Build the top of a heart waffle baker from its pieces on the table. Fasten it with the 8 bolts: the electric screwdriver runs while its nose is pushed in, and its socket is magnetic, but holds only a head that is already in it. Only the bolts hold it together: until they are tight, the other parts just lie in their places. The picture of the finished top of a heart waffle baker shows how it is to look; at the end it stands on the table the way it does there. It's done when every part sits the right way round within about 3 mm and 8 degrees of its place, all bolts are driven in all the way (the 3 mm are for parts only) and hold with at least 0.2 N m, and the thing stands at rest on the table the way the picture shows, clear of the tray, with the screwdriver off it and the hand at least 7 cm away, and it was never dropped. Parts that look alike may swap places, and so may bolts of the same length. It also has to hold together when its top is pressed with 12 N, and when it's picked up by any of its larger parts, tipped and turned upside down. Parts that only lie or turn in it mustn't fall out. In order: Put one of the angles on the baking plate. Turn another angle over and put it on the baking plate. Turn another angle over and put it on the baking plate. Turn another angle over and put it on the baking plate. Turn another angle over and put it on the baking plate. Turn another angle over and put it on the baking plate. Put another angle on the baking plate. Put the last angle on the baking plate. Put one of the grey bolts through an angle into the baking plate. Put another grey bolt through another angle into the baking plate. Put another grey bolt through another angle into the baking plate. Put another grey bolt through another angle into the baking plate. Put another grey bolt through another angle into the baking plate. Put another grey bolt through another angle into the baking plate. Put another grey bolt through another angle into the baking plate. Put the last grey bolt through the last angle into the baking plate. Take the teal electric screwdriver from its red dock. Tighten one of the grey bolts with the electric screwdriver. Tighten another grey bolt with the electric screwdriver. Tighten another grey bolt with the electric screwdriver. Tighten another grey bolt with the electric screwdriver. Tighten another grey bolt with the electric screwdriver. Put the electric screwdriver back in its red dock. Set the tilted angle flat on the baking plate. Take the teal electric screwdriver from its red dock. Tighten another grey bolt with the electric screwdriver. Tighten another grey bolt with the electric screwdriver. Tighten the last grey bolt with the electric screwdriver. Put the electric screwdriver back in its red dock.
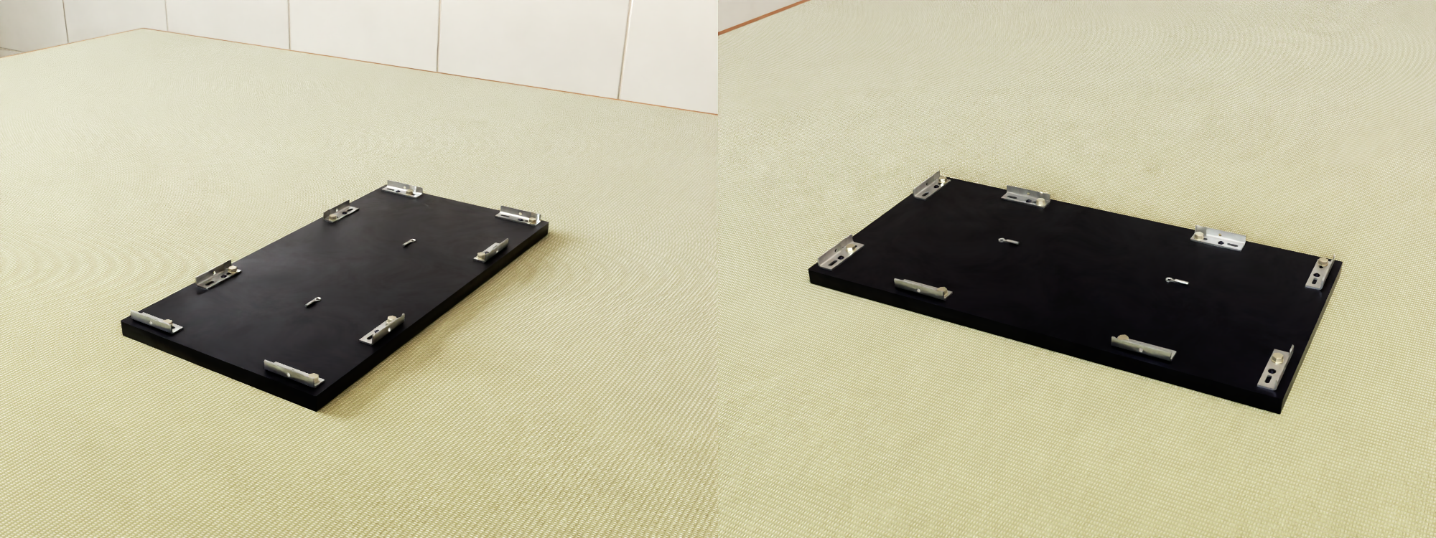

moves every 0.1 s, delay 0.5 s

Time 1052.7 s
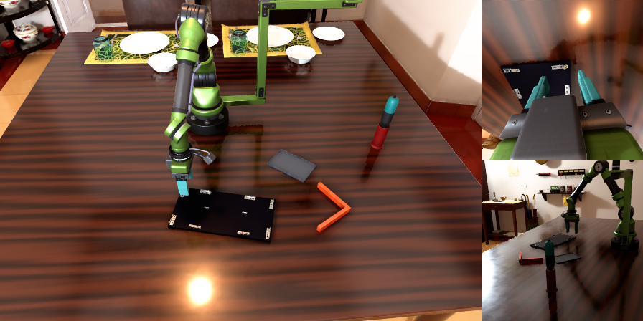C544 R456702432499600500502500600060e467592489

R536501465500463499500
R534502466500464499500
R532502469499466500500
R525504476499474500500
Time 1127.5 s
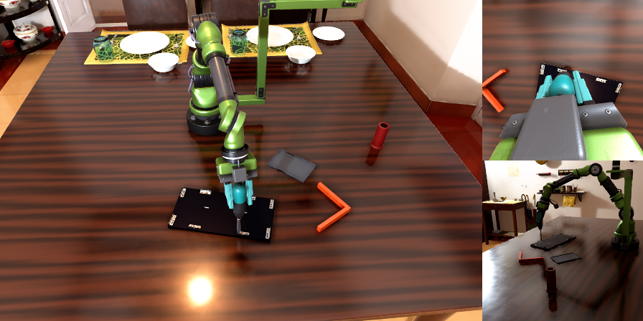C544 R498675393508594466403499476040e474596484

hold
hold
hold
R500502500
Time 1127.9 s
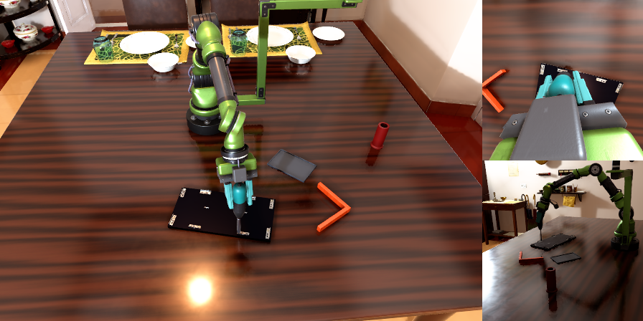C544 R498675393508594466403499476040e474596484

R500500500
R500499500
R500499500
R500498500
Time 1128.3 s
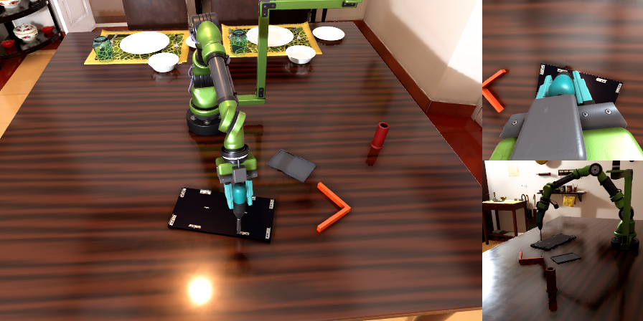C544 R498675393508594466403499476040e474596484

hold
hold
hold
hold
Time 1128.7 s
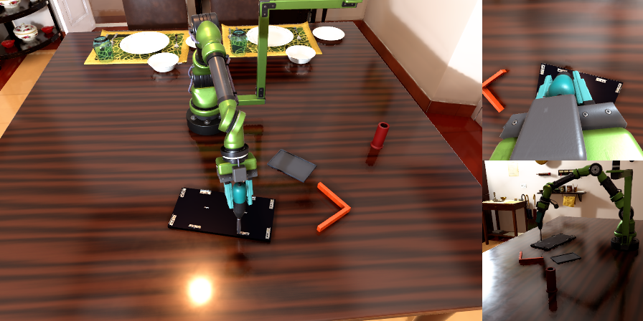C544 R498675393508594466403499476040e474596484

hold
hold
hold
hold
